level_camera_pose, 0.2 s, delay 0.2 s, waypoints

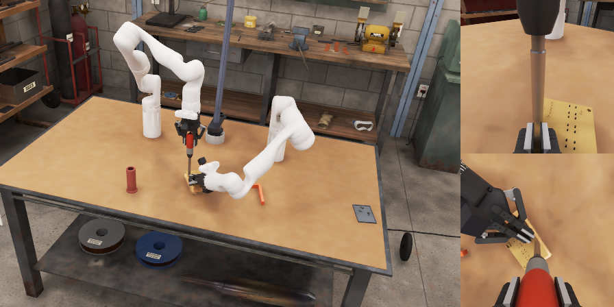R -102 902 1562, 0 100 0, -97 0 23, 34. L -78 1066 1529, -54 42 73, 81 0 59, 6. Camera 1125, 4 52 85, 100 -8 0
R475726640500600500403500523034 L481767632446542573581500559006

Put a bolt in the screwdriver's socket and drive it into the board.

R475728640500600501403500523000 L481767632446542573580500559008
